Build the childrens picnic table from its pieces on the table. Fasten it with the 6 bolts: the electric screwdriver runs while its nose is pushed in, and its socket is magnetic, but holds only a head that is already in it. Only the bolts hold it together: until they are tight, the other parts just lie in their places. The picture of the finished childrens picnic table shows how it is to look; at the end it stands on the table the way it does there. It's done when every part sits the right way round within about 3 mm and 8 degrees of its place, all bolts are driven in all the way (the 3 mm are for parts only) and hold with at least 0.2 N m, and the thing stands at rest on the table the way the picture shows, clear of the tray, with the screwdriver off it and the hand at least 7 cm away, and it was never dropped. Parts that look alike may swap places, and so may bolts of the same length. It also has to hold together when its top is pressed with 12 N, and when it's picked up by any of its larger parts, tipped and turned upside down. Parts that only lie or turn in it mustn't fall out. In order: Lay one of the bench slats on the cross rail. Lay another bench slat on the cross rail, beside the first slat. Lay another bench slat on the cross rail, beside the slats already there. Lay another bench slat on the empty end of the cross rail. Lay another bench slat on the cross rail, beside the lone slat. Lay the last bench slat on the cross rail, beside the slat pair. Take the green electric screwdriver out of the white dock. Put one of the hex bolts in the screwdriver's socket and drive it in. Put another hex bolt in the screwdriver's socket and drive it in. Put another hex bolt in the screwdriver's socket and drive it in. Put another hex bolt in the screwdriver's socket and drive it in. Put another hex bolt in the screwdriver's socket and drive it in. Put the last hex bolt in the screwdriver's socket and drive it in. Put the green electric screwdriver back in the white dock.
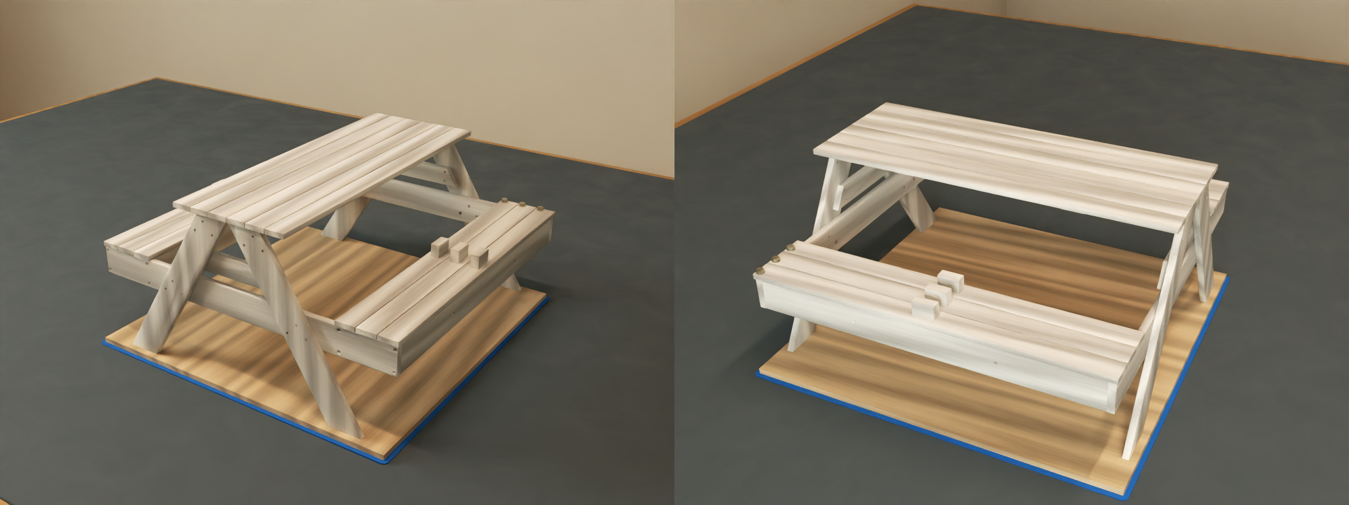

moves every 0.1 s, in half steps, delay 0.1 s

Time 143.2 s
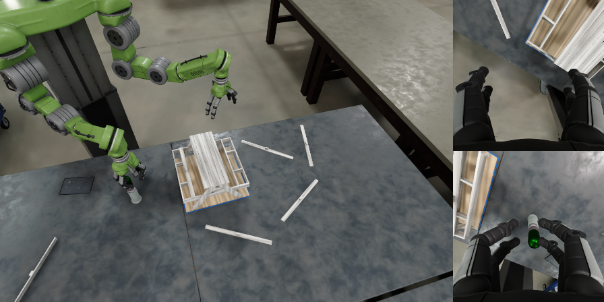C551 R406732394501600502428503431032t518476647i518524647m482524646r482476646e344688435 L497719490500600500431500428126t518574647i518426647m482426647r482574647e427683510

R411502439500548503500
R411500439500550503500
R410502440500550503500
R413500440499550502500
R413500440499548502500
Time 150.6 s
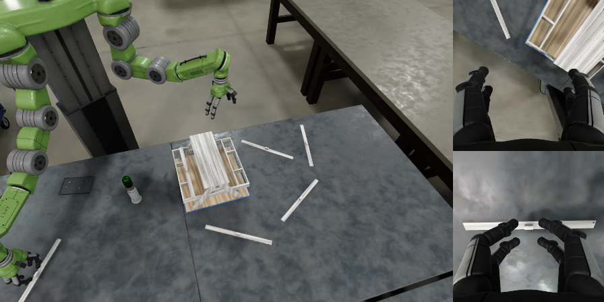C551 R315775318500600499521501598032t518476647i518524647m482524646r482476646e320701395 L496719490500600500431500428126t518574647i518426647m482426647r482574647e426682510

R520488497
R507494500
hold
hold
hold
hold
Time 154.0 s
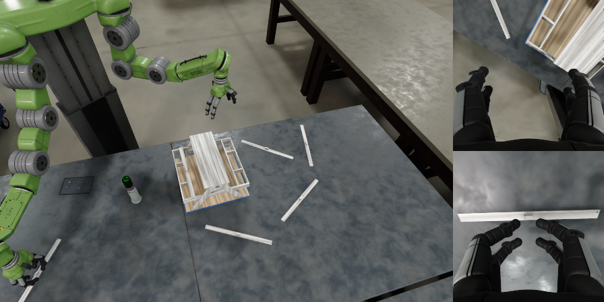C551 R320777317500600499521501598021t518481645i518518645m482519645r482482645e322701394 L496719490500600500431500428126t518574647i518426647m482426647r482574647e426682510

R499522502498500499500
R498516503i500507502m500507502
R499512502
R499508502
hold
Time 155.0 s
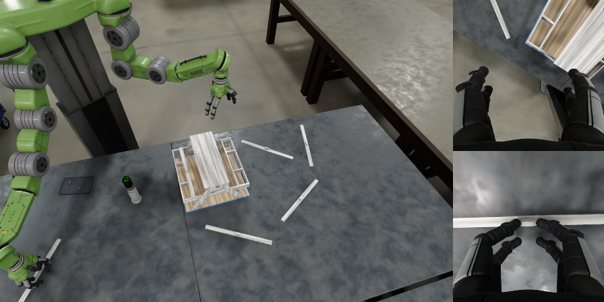C551 R320783317501600499521501598022t518481647i518520647m482520647r482480647e322701393 L496719490500600500431500428126t518574647i518426647m482426647r482574647e426682510

Rt500506500i500495500m500495500r500505500
Rt500506500i500495500m500495500r500505500
Rt500501499i500499500m500495500r500506500
Rt500500499m500495500r500506500
Ri500500499m500495500r500506500
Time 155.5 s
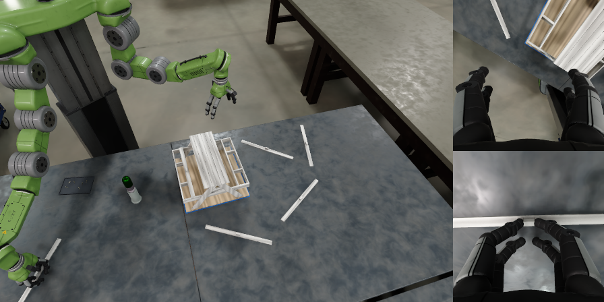C551 R320783317501600499521501598015t518485647i518517647m482513647r482487647e322701393 L496719490500600500431500428126t518574647i518426647m482426647r482574647e426682510

Rm500495500r500506500
Rm500495500r500506500
Rm500495500
Rt500503499i500497499m500497499r500503498
Rt500507497i500490497m500492496r500509495
Rt500511495i500484494m500486492r500515491
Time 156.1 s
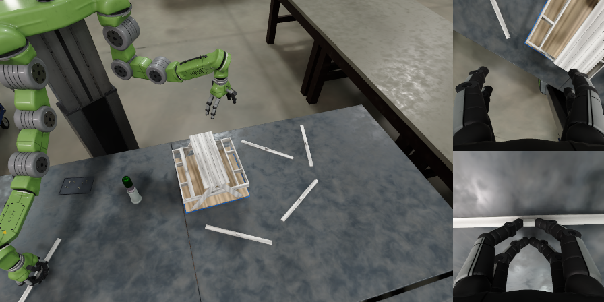C551 R320783317501600499521501598016t518486647i518517646m482507647r482494647e322701393 L496719490500600500431500428126t518574647i518426647m482426647r482574647e426682510

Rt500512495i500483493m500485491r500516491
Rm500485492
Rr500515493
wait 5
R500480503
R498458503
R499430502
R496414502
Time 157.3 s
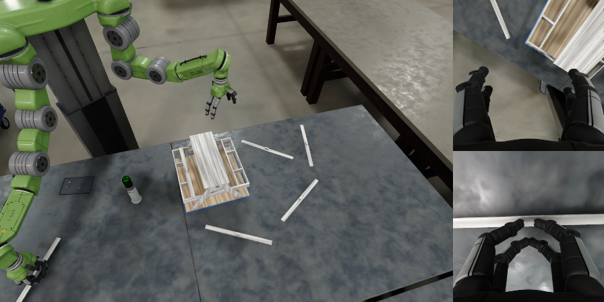C551 R320780317501600499521501598013t518487646i518516646m482506645r482495646e322701394 L496719490500600500431500428126t518574647i518426647m482426647r482574647e426682510

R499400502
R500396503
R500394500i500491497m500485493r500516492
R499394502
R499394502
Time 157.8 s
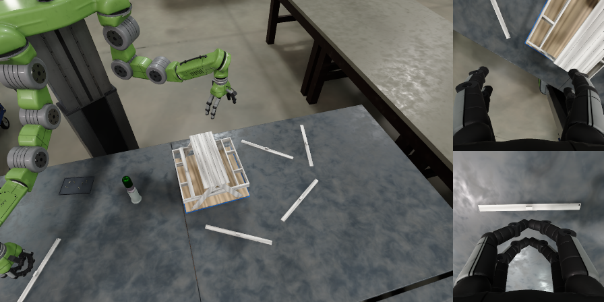C551 R320756317501600498521502598000t518494643i518506642m482506645r482495646e322697396 L496719490500600500431500428126t518574647i518426647m482426647r482574647e426682510

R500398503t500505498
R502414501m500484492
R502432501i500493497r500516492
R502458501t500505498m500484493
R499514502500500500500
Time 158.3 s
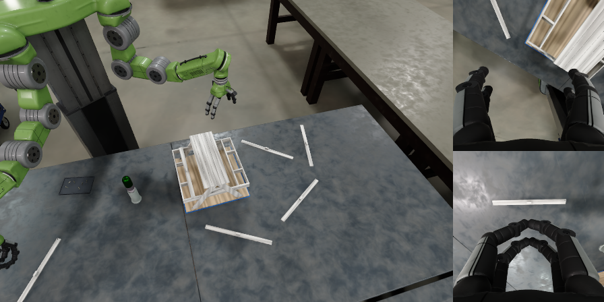C551 R320733317501600498521502598000t518494644i518506643m482506646r482496646e322687394 L496719490500600500431500428126t518574647i518426647m482426647r482574647e426682510

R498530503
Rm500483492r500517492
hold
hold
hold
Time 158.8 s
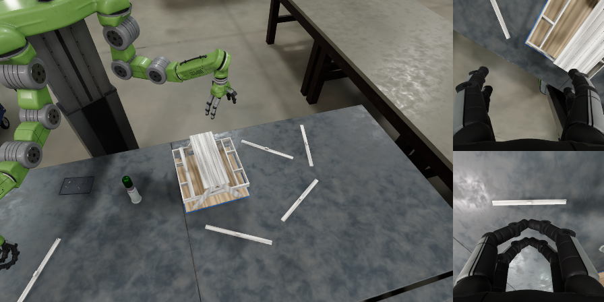C551 R320735317501600498521501598000t518494644i518506643m482506646r482496646e322688394 L496719490500600500431500428126t518574647i518426647m482426647r482574647e426682510

Rt500506498
hold
Ri500492497
hold
Rm500482492
Rt500506497i500491496
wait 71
R500506503t500505498i500492497m500484492r500516492
R498524503t500497500i500501500m500495496r500504496
R498546503t500487501i500512502m500510499r500489499
R498566503t500482502i500518503m500518500r500481500
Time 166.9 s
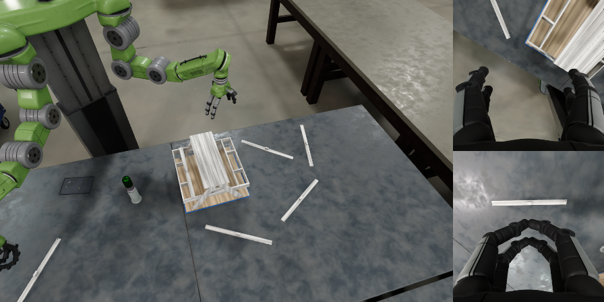C551 R320737317500600498521502598000t518494645i518506644m482506647r482495646e322689394 L496719490500600500431500428126t518574647i518426647m482426647r482574647e426682510

R498580503
R496590502
R498592503498502499500
R499588504
R499580504
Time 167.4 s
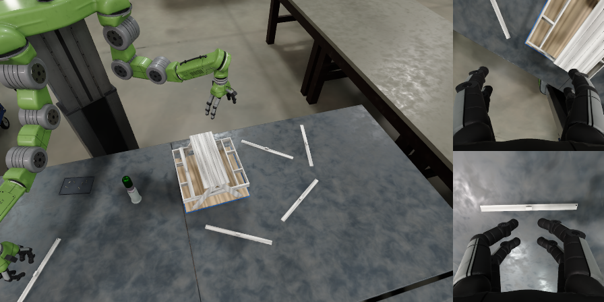C551 R319758317501600499522501598031t518476646i518523647m482523647r482477646e322698395 L496719490500600500431500428126t518574647i518426647m482426647r482574647e426682510

R499566504
R500546503
R500522503
hold
hold
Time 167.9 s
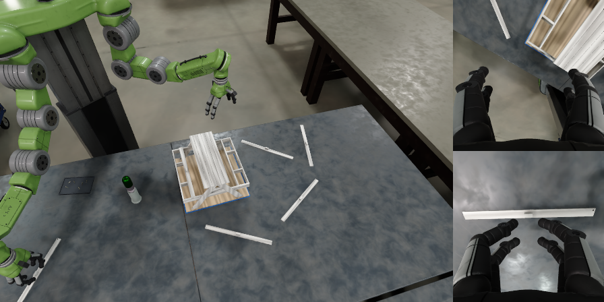C551 R319773318501600499522501597032t518476647i518524647m482524647r482476647e322702395 L496719490500600500431500428126t518574647i518426647m482426647r482574647e426682510

hold
hold
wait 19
Ri500499500
R499508502t500502499i500496499m500496499r500504499
R499524502t500506499i500491498m500491498r500509498
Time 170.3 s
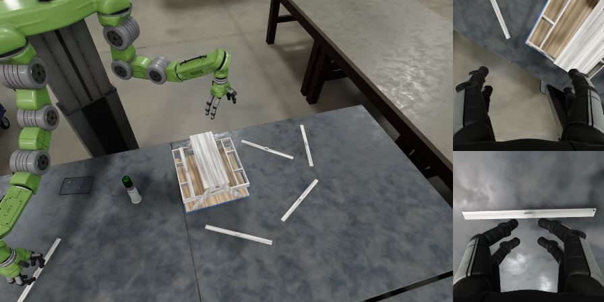C551 R319773318501600498522502597032t518476647i518524647m482524647r482476647e322702396 L496719490500600500431500428126t518574647i518426647m482426647r482574647e426682510

R499534502t500507498i500490497m500489497r500510497
R500534500t500499501i500502501m500502501r500498501
R500528500499500502500
R500520503i500507502
R500514503
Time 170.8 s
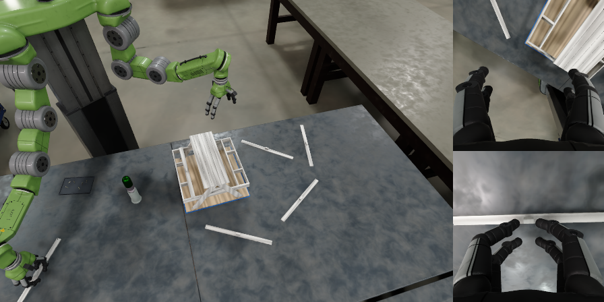C551 R319781317500600499522501598027t518478647i518521646m482521646r482479646e322702394 L496719490500600500431500428126t518574647i518426647m482426647r482574647e426682510

R500512503500500500500
R500508503
hold
R499500502
hold
Rt500504500i500496500m500496500r500504500
Rt500506500i500495500m500495500r500505500
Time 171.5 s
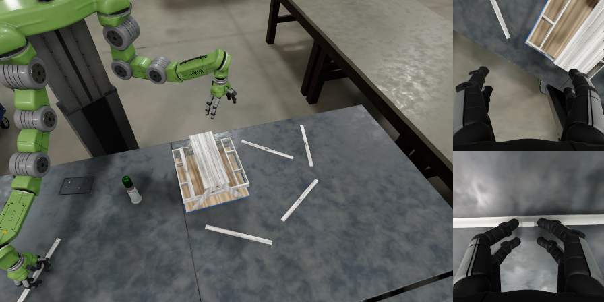C551 R319784317500600499522501597030t518477647i518523647m482523647r482478647e322702393 L496719490500600500431500428126t518574647i518426647m482426647r482574647e426682510

Ri500495500m500495500r500505500
Rt500506500i500495500m500495500r500505500
Rt500505500i500495500m500495500r500505500
Rt500505500i500495500m500495500r500505500
Rt500500499i500495500m500494500r500505500
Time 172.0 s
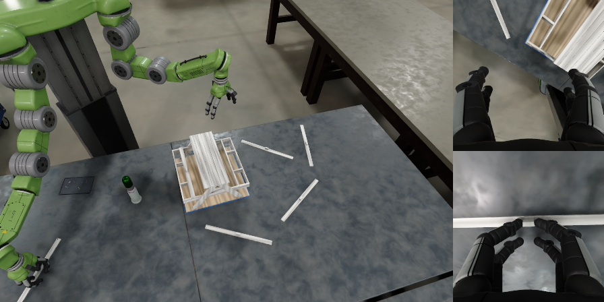C551 R319784317500600499522501597016t518485647i518517647m482516647r482484647e322702393 L496719490500600500431500428126t518574647i518426647m482426647r482574647e426682510

R500500503i500500499m500494500r500505500
Rm500494500r500505500
Rt500501500m500494500r500506500
Rt500500501m500494500r500506500
Rt500501500i500499500m500498499r500502499
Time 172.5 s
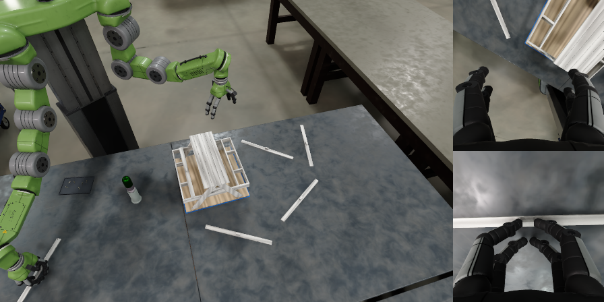C551 R319784317500600499522501597016t518484646i518516646m482508647r482491647e322702393 L496719490500600500431500428126t518574647i518426647m482426647r482574647e426682510

Rt500505498i500492498m500493496r500507496
Rt500509496i500486495m500487493r500513493
Rt500511495i500484494m500485492r500515492
Rt500511495i500484494m500485492r500515492
Rt500511496
Rr500515493
hold
hold
hold
hold
hold
hold
hold
hold
hold
hold
hold
hold
hold
Rt500510496
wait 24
Ri500484493
R500486503
R500466503500498500500
R508452509500488500500
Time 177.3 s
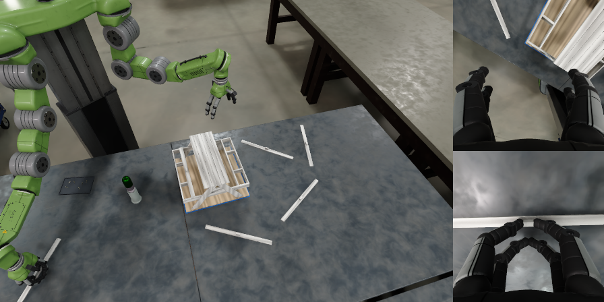C551 R319783318500600499522501597013t518486646i518515646m482505646r482494646e322703394 L496719490500600500431500428126t518574647i518426647m482426647r482574647e426682510

R523450522500472500500
R543458540500456500500
R560466553500446500500
R573474562502440501500
R578480566502438501500
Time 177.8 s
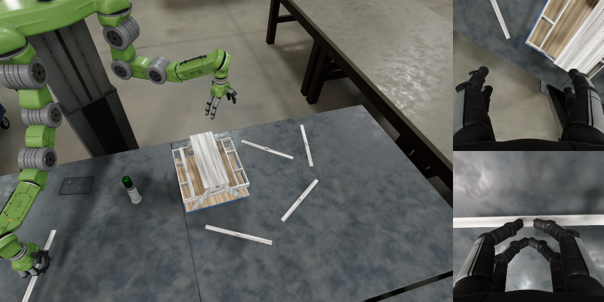C551 R327772324501600498495502600013t518486646i518514646m482505646r482494646e325705403 L496718490500600500431500428126t518574647i518426647m482426647r482574647e426682510

R578482566503436500500
R577482567503436500500
R577482567501438498500
R577482567501438498500
R576482565503436500500
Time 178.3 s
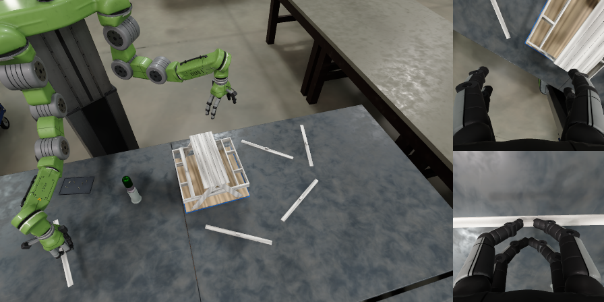C551 R347768341501600498444502583012t518486646i518514646m482505646r482494646e331708417 L496719490500600500431500428126t518574647i518426647m482426647r482574647e426682510

R575480564503436500500
R574480561501438498500
R574482561501438498500
R575484564500438500500
R574482565500438500500
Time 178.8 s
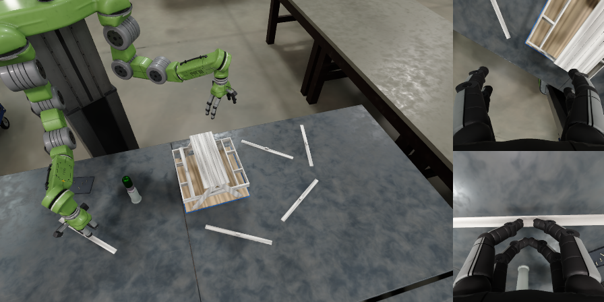C551 R366763357501600499409501540012t518486646i518514646m482505646r482494646e334708427 L496719490500600500431500428126t518574647i518426647m482426647r482574647e426682510

R574482565503438500500
R575482564503438500500e514482515
R575484564501438498500
R576482562501438498500
R573484562501438498500
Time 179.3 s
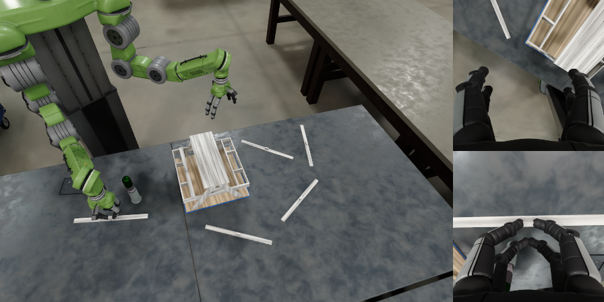C551 R386758373500600499401500486012t518486646i518514646m482505646r482494646e337705433 L497718490500600500431500428126t518574647i518426647m482426647r482574647e426682510

R574482561501438498500
R575486564501438498500
R575484564501438498500
R574484565501438498500
R576482565501438498500
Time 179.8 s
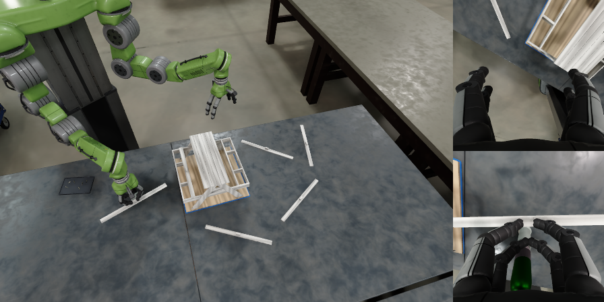C551 R405755390500600500423500436012t518486646i518514646m482505646r482494646e343702435 L497719490500600500431500428126t518574647i518426647m482426647r482574647e426682510

R575482564501438498500
R573484562501440498500
R572484564501440498500
R572480564501438498500
R572478564501438498500
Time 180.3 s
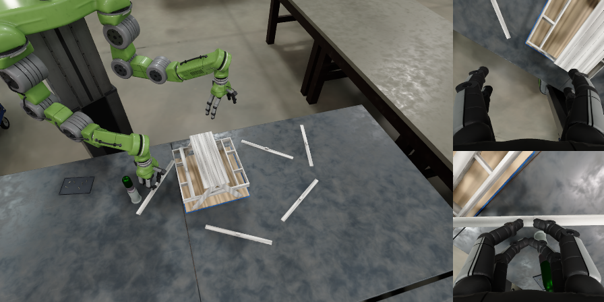C551 R424751406500600500468500405012t518486646i518514646m482505646r482494646e354697436 L497719490500600500431500428126t518574647i518426647m482426647r482574647e426682510

R570480563501438498500
R564488561501444498500
R556496555501450498500
R540510540501464498500
R522524521500480497500
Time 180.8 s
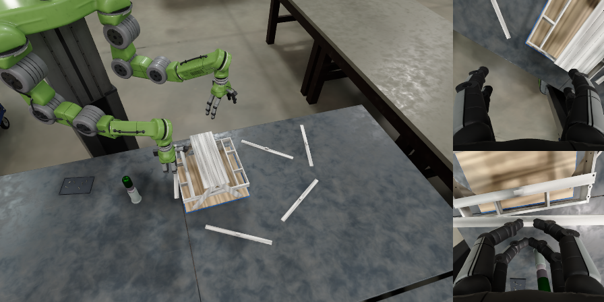C551 R442748422499600501519501402012t518486646i518514646m482505646r482494646e367691439 L497719491500600500431500428126t518574647i518426647m482426647r482574647e426682510

R507526508500492497500
hold
R497502500501500498500
hold
hold
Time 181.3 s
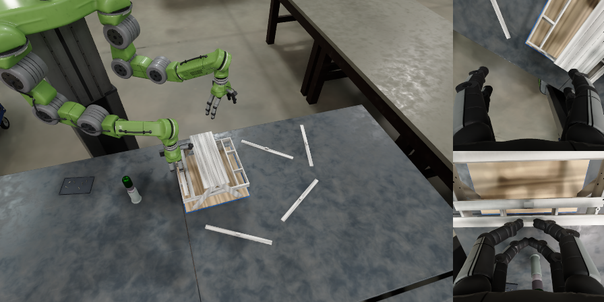C551 R446752425500600500529500404012t518486646i518514646m482505646r482494646e370692440 L497719490500600500431500428126t518574647i518426647m482426647r482574647e426682510

hold
hold
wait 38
R498504499
R500510497
R500516497502500501500
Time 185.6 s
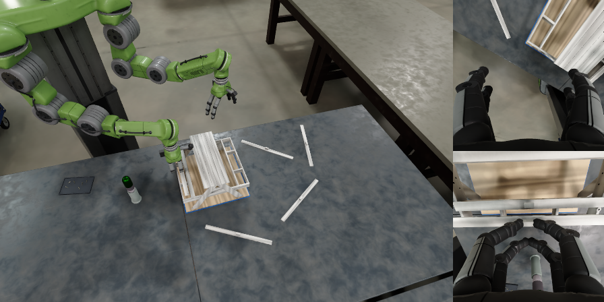C551 R446753425500600501529501404012t518486646i518514646m482505646r482494646e370692440 L497719491500600500431500428126t518574647i518426647m482426647r482574647e426682510

R500518497
R498518499
R498516499
R500514500
R500510500500500500500
